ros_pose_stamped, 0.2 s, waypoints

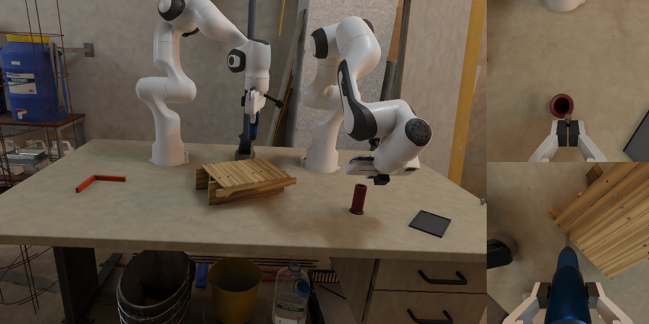R 264 23 267, -1 -1 -100, 97 -26 0, 36. L 520 399 151, -71 -2 -70, -4 100 1, 2. Camera 1473 -35 515, -94 2 -33, 0 100 5
right_pose: {position: {x: 0.2644, y: 0.0225, z: 0.2674}, orientation: {x: 0.792, y: 0.610, z: -0.006, w: 0.001}}
right_gripper: {position: 0.0362}
left_pose: {position: {x: 0.5196, y: 0.3987, z: 0.1509}, orientation: {x: 0.018, y: -0.922, z: 0.003, w: 0.386}}
left_gripper: {position: 0.0017}

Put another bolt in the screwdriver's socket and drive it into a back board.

right_pose: {position: {x: 0.2643, y: 0.0224, z: 0.2637}, orientation: {x: 0.792, y: 0.610, z: -0.002, w: 0.000}}
right_gripper: {position: 0.0269}
left_pose: {position: {x: 0.5203, y: 0.3647, z: 0.1540}, orientation: {x: 0.144, y: -0.889, z: 0.073, w: 0.428}}
left_gripper: {position: 0.0000}
